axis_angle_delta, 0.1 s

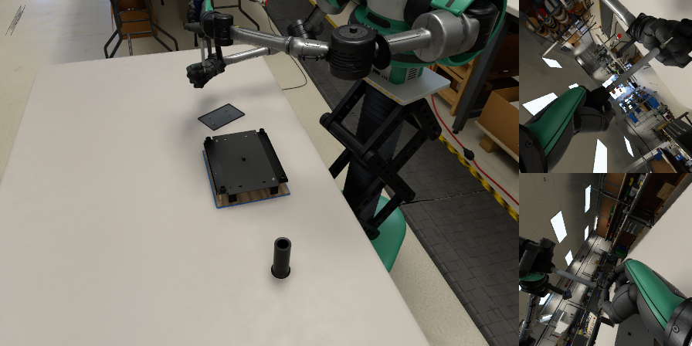R 489 -277 232, 3 95 32, 100 -2 -2, 0, tips 18 40 106, 19 52 108, 6 45 63, -10 43 56, -22 42 51. L 529 -331 389, 62 -78 -5, 78 61 12, 0, tips 35 -64 102, 20 -38 67, 5 -37 67, -9 -33 63, -22 -32 60. Base. Camera 865 750 819, -36 -64 -68, -88 48 1

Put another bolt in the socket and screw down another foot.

right position: 0.0 0.0 0.0; rotation: -0.39 -0.73 -0.56 0.1; thumb: 0.0 0.5 -0.3; index: 0.1 -0.5 -0.3; middle: 0.0 0.0 0.0; ring: -0.1 0.0 0.0; little: 0.1 -0.1 0.1
left position: 0.0 0.0 0.1; rotation: 0.73 0.68 -0.01 0.2; thumb: 0.0 -0.1 -0.1; index: 0.1 -0.7 -0.8; middle: 0.0 -0.9 -0.9; ring: -0.1 -1.0 -1.0; little: -0.1 -1.0 -1.4
base: 0.0 0.0 0.0
